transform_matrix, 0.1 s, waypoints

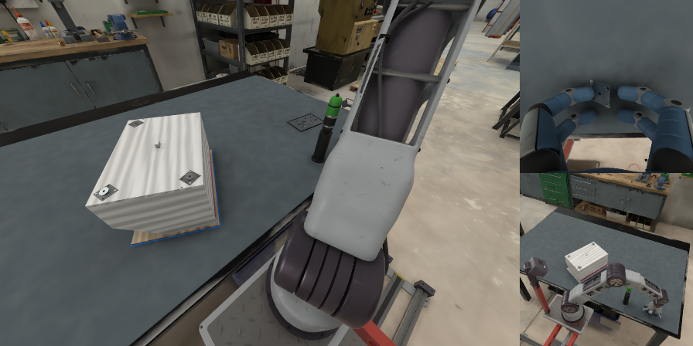R 533 -548 1, -5 3 -100, -4 -100 -3, 29, tips 18 -23 131, 18 23 131, -18 22 131, -18 -23 131. Base. Camera 311 138 430, 53 -45 -72, -65 -76 0
matrix: 0.998 -0.038 -0.045 0.533 -0.036 -0.999 0.035 -0.548 -0.047 -0.033 -0.998 0.001; gripper: 0.029; thumb: 0.018 -0.023 0.131; index: 0.018 0.023 0.131; middle: -0.018 0.022 0.131; ring: -0.018 -0.023 0.131
base: 0.000 0.000 0.000

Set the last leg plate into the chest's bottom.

matrix: 0.998 -0.044 -0.054 0.533 -0.042 -0.998 0.036 -0.545 -0.055 -0.034 -0.998 0.001; gripper: 0.012; thumb: 0.018 -0.014 0.127; index: 0.018 0.009 0.125; middle: -0.018 0.009 0.125; ring: -0.018 -0.010 0.125
